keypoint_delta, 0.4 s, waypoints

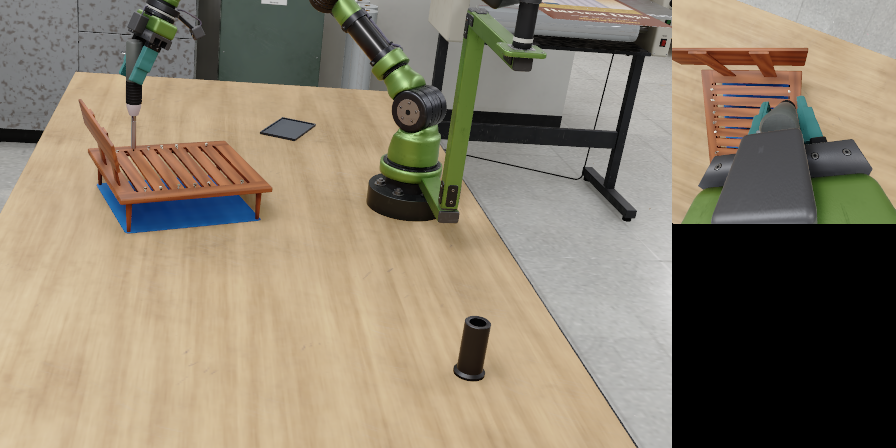R -359 509 1818, -36 90 -27, -60 0 80, 37. Camera 748, 4 40 92, 100 -10 0

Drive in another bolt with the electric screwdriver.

R500499500494500508506500492
